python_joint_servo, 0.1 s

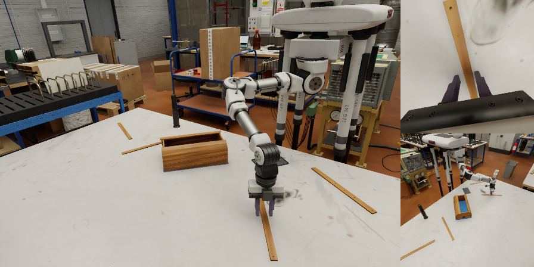R joints 41 92 -109 98 -92 67 -158, 763 64 26, 6 4 -100, -58 81 0, 34. Torso joints 647. Base. Camera 1409 349 661, -69 -59 -42, -63 77 -5
arm.servo_j([0.715, 1.609, -1.907, 1.711, -1.610, 1.161, -2.758])
arm.gripper.move(0.034)
torso.move(0.647)
base.move(0.000, 0.000, 0.000)

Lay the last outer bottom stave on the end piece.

arm.servo_j([0.634, 1.598, -1.910, 1.605, -1.559, 1.222, -2.796])
